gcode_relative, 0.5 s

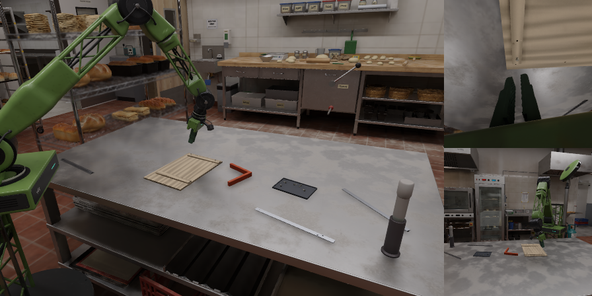R 771 265 78, -28 18 -94, -54 -84 0, 12. Base. Camera 585 -1094 601, 23 90 -38, 97 -26 -3

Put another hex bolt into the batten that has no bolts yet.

M100 (base) -21.1 18.1 -1.3
